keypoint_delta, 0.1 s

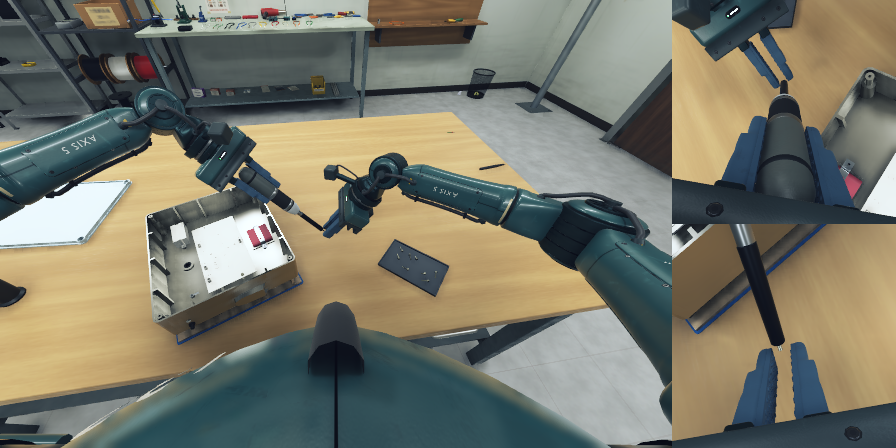R -17 447 383, -57 82 0, 0 0 100, 13. L -139 323 383, 65 76 0, -53 46 -71, 29. Base. Head 0 48. Camera 518, 0 74 67, 100 0 0

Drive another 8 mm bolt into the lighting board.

R500500500499499495499499504 L500499500508494510493506490 B500500500
